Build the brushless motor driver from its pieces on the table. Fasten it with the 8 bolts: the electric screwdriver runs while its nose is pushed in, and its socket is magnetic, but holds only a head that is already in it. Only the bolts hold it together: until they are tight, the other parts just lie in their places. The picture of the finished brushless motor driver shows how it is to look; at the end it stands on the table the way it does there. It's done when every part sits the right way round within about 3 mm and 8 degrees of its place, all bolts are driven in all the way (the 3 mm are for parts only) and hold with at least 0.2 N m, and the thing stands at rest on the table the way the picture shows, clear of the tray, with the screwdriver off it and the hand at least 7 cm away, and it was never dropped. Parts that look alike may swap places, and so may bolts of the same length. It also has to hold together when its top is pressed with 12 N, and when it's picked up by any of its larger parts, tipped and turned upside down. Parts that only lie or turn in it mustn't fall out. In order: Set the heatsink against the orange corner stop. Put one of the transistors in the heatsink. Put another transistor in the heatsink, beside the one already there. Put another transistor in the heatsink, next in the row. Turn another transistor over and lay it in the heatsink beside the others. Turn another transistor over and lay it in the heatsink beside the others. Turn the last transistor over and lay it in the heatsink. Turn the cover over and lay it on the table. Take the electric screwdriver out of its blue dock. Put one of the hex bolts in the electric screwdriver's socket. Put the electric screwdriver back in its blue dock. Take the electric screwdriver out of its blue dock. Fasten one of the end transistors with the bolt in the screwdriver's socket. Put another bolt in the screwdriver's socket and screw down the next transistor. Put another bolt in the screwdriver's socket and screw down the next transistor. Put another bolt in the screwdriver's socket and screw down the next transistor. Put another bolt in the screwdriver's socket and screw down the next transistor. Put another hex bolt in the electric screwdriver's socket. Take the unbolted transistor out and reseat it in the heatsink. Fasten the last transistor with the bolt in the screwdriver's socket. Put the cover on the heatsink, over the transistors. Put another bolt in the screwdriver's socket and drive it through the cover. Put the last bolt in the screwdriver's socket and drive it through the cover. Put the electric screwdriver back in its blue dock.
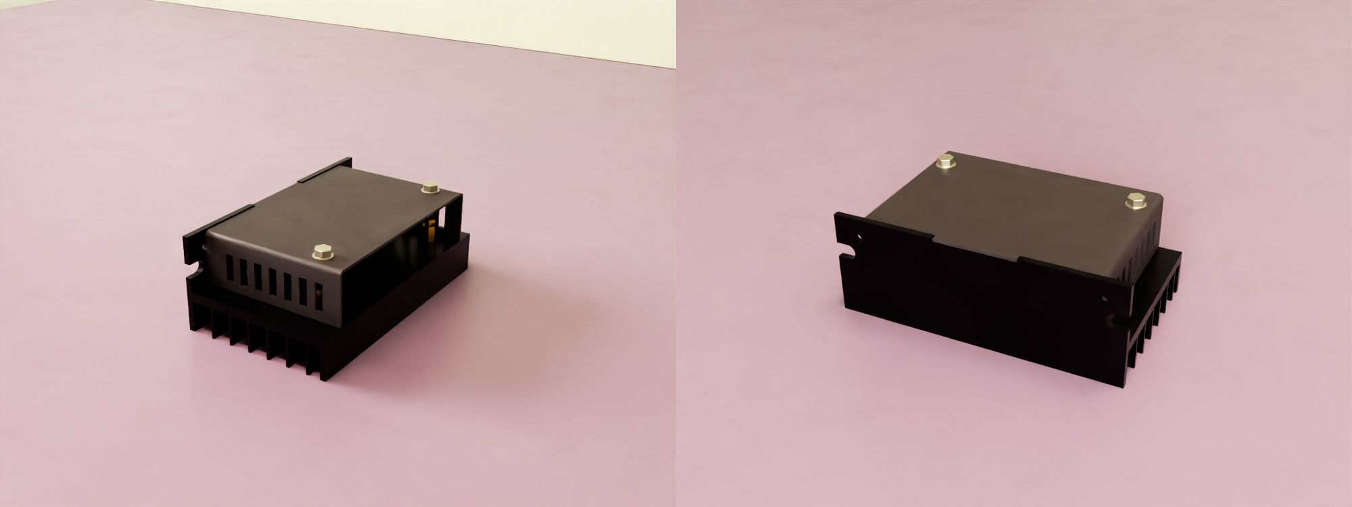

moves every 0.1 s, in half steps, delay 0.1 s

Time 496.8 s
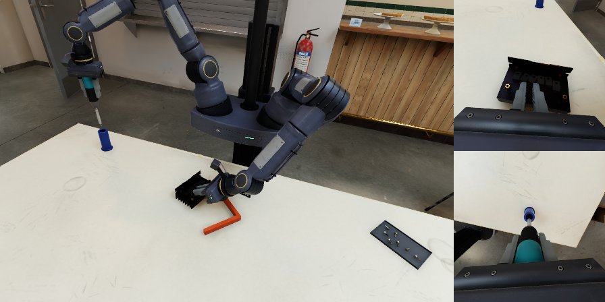C535 R377604480501600501400501500033e440509511 L484658411429558540549500587011e569561401

hold
hold
hold
hold
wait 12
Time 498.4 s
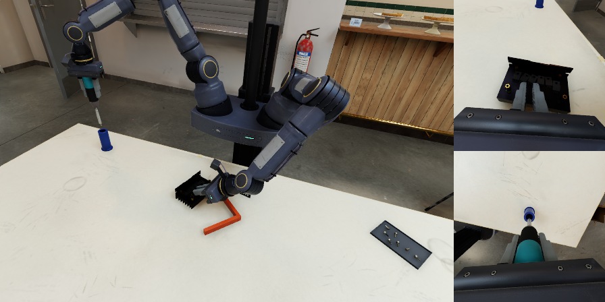C535 R377604480501600501400501500033e440509511 L484658411429558540549500587011e569561401

hold
hold
hold
hold
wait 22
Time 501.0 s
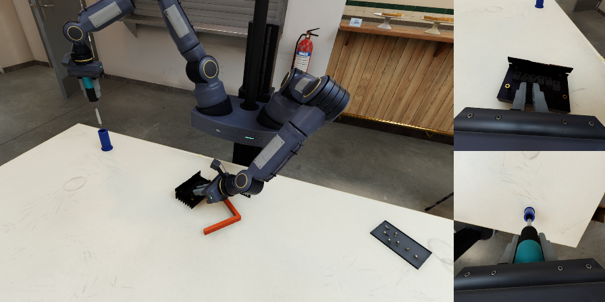C535 R377604480501600501400501500033e440509511 L484658411429558540549500587011e569561401

hold
hold
hold
hold
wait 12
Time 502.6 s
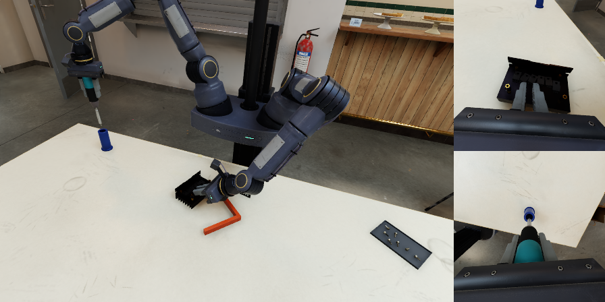C535 R377604480501600501400501500033e440509511 L484658411429558540549500587011e569561401

hold
hold
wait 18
R508496498
R520498490500502500500
